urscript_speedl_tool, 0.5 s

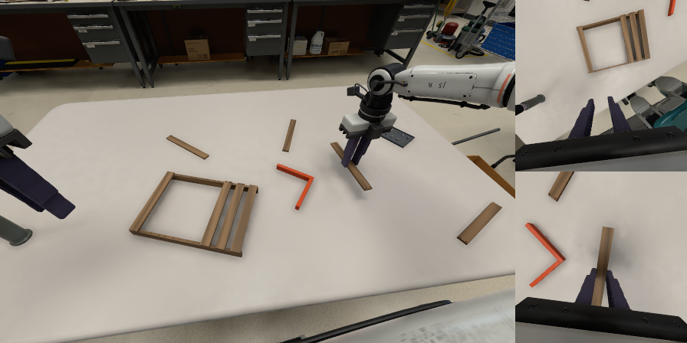R 293 468 465, 1 100 -1, 97 -1 22, 24. L -315 271 175, 1 100 1, 96 -1 -29, 33. Base. Head -13 48. Camera 543, 0 74 67, 100 0 0

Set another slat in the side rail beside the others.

speedl(in_tool([-0.049, -0.103, -0.024, -0.02, -0.11, -1.23]), a=5) # right
rq_move(255) # right
speedl(in_tool([0.000, 0.000, 0.000, 0.00, 0.00, 0.00]), a=5) # left
rq_move(190) # left
set_base([0.000, 0.000, 0.000])
set_head([0.00, 0.00])
